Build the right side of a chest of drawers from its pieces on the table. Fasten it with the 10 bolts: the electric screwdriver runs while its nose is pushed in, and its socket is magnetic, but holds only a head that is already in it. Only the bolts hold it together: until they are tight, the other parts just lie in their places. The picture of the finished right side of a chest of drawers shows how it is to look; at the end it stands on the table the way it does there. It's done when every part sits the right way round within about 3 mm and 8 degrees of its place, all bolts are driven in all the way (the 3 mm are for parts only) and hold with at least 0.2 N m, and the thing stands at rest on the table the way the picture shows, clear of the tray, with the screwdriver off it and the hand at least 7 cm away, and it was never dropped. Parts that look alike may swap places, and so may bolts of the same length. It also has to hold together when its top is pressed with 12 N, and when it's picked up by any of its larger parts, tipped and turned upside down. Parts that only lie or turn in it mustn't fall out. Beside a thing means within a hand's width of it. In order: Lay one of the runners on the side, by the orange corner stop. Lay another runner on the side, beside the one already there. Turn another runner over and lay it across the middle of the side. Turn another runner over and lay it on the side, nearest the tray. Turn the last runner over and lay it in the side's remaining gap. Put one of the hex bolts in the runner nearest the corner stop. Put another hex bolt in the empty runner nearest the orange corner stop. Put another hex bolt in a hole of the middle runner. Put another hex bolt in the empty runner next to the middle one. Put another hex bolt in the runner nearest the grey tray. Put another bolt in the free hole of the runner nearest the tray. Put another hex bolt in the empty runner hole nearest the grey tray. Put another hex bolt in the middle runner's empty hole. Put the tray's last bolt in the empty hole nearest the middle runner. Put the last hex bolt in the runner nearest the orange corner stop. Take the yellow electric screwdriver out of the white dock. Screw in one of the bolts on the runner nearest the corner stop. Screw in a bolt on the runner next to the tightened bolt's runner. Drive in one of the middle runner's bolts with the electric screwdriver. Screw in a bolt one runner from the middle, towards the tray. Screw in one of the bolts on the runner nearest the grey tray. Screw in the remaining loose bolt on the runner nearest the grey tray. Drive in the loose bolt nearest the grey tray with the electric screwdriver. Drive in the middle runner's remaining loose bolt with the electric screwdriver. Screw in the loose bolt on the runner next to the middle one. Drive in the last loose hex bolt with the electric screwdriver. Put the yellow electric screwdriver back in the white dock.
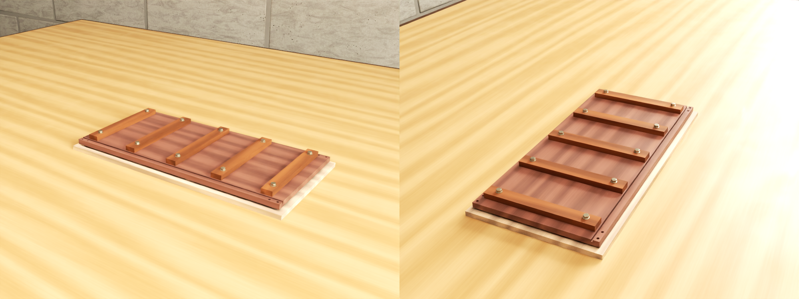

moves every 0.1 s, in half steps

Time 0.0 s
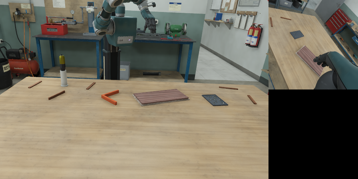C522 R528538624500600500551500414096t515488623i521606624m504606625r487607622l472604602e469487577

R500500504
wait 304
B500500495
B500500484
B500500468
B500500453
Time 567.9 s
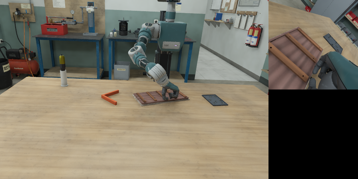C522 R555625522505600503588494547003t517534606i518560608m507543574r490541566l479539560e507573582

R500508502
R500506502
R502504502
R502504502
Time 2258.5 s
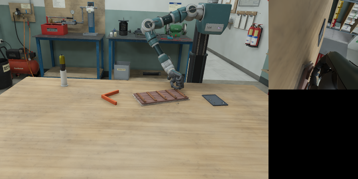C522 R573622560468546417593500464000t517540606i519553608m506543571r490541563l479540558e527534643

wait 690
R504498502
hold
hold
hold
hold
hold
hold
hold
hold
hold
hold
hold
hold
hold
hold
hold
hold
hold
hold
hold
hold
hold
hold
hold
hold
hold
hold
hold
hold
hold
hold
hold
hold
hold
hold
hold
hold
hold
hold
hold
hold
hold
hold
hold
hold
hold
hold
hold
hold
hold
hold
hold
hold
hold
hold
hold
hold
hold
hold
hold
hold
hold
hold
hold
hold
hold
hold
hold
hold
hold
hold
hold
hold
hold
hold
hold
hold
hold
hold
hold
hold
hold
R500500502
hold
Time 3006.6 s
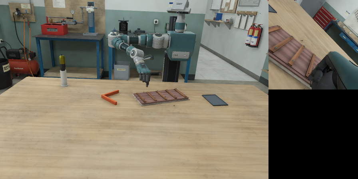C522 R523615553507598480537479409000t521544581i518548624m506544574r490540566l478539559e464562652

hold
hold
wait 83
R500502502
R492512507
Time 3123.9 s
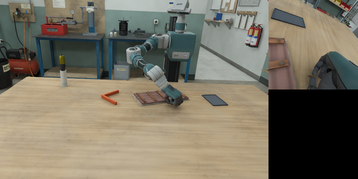C522 R561629512511599512591495459000t518536606i518558608m506543574r490541566l478540559e502575588

R500508504
R500508502
R502506502
R504508502
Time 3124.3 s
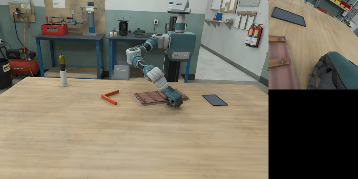C522 R561630512511599512591495459000t518536606i518558608m506543574r490541566l478540559e502576588

R502498502
hold
Rt500499501
hold
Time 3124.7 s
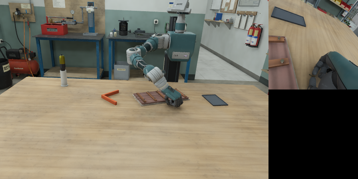C522 R561630512511599512591495460000t518536606i518558608m506543574r490541566l478540559e502576588

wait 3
R502500502
Rt500501500i500498500
Rt500504500i501495500
hold
Rt500504500i501495500
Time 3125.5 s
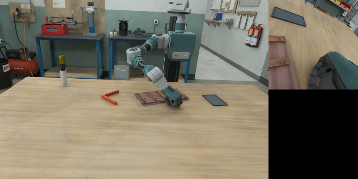C522 R561630512511599512591495460000t518539606i519554608m506543574r490541566l478540559e502576588

Rt500499499i500499499
Rt500500498i500498498m500500498r500500498l501500499
Rm500500497r500500497l501500498
R502500502t500503499i500498499m500500497
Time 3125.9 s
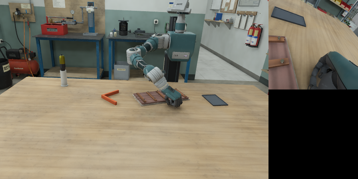C522 R561630512511599512591495460000t518538605i519553607m506543572r490541564l479540558e502576588

Ri500499500m500500497r500500497l500500498
Rm500500497r500501498l500500498
Rr500501498
Rt500501500i500498500m500501498
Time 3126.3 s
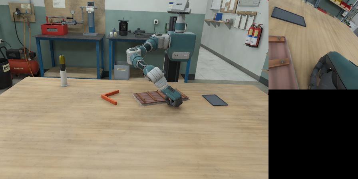C522 R561630512511599512591495460000t518539605i519553607m506543569r490541561l479540556e502576588

hold
Rl500501499
hold
hold
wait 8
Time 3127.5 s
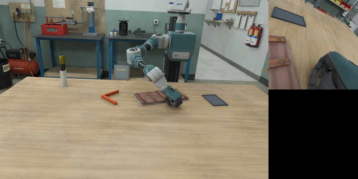C522 R561630512511599512591495460000t518539606i519552608m506544568r490541561l479541555e502576588

hold
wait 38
Ri500499499
hold
hold
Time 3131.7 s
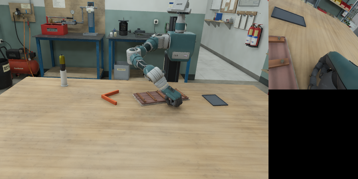C522 R561630512511599512591495460000t518539606i519552607m506544568r490541561l479541555e502576588

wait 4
Rt500501500
R502496502m500500501
R500492502r500500501l500499501
R494476506496500502500t500500501m500499502
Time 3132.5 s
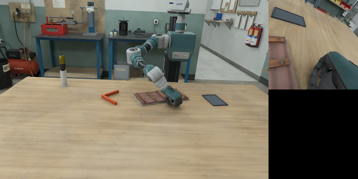C522 R561630512511599512591495460000t518539606i519553608m506544569r490541561l479540555e502576588

R487458513490500505500i500499500
R466444524477500512500r500499501l500500501
R446440536465498516500t500501500m500500501r500499501
R429446543455498521500t500501499
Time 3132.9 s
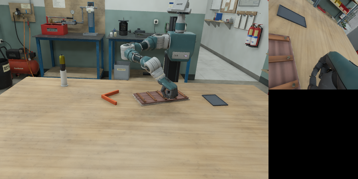C522 R552619516502600494592495461000t518539607i519553608m506543570r490541562l479540556e491571596

R421456545449498523500m500500501r500500501l500500501e414468592
R419470548448498526500
R419478550448498526500
R421486549448500526500m500501501
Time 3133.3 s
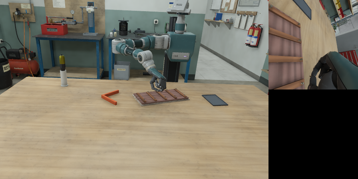C522 R535613524486590458593497463000t518539606i519553608m506543571r490541563l478540557e475566616

R421494549448500526500
R421498547448500526500
R423502545449500523500
R436510538459500519500
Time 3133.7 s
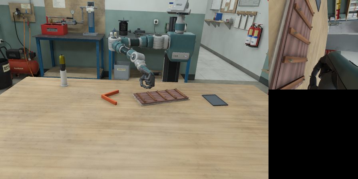C522 R518612532473566430593499463000t518539606i519553608m506544571r490541563l478540557e466566639

R454516529469500514500
R463518523475500512500
R467520520477500512500
R473526518481500509500
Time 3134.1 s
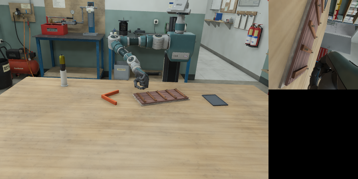C522 R510615536468550420593500463000t518539606i519552608m506544571r490541563l478540557e464565650

R483532513486498507500
R493524509
hold
hold
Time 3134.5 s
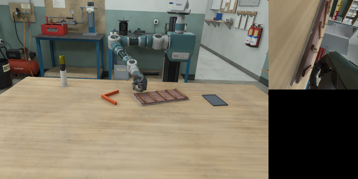C522 R509619537468546417593500464000t518539606i519552608m506544571r490541563l478540557e464565651

hold
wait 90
R502500500
R504504502
R506506502
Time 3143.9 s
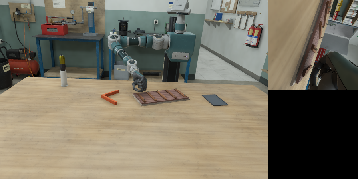C522 R509619537468546417593501464000t518539606i519552608m506544571r490541563l478540557e464565651

R506508502
R506508502
R504506502
R502504502
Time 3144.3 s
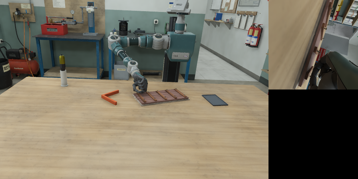C522 R509621537468546417593500464000t518539606i519552608m506544571r490541563l478540557e464566650

hold
hold
hold
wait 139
R502500500
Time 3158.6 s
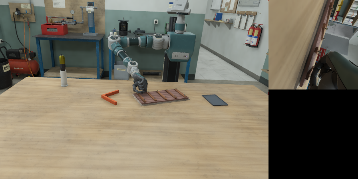C522 R509622537468546417593501464000t518539606i519552608m506544571r490541563l478540557e464566650

hold
hold
R502496502
hold
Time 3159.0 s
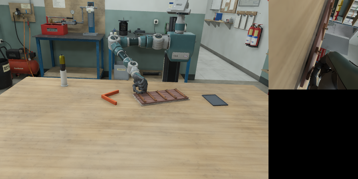C522 R509622537468546417593500464000t518539606i519552608m506544571r490541563l478540557e464566650

hold
hold
hold
hold
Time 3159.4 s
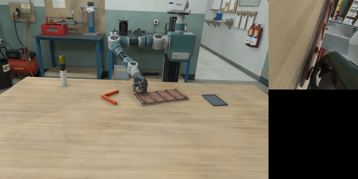C522 R509622537468546417593501464000t518539606i519552608m506544571r490541563l478540557e464566650

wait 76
R502496502
R502494502
R502488502
R500486502
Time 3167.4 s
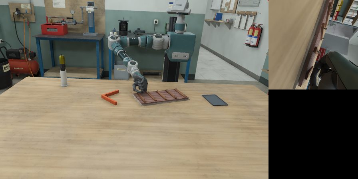C522 R509621537468546417593501464000t518539606i519552608m506544571r490541563l478540557e464566650

R500484500
R502486500
hold
hold
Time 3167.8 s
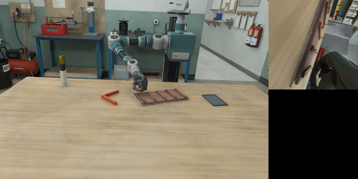C522 R509619537468546417593501464000t518539606i519552608m506544571r490541563l478540557e464565651

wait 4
R504498502 B500499500
R508498501 B500497500
R514498501 B500494500
R518498501 B500491500
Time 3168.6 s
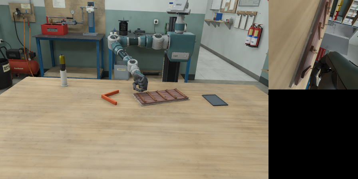C522 R509619537468546417593501464000t518539606i519552608m506544571r490541563l478540557e463566651

R522498501 B500489501
R526498502 B500487501
R532498502 B500485501
R534498502 B500484500
